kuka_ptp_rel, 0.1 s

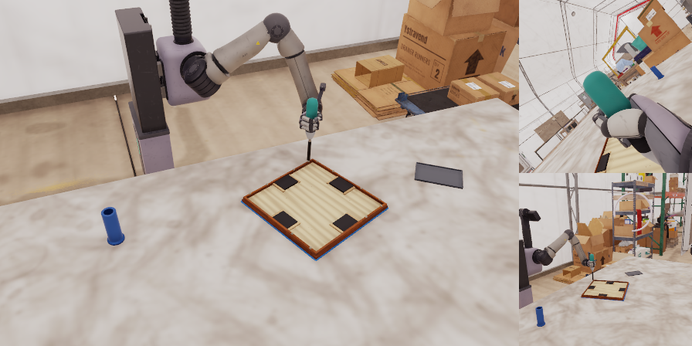R joints 129 8 -15 108 99 96 69, 354 -459 187, 17 -98 12, -98 -16 9, 0, tips 30 50 88, 16 28 64, 5 26 63, -7 23 59. Torso joints 644. Base. Camera -233 -1495 914, 28 74 -61, 94 -35 0

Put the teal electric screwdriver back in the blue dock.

PTP_REL {A1 0.50, A2 0.24, A3 -0.41, A4 0.84, A5 0.48, A6 0.19, A7 0.37}
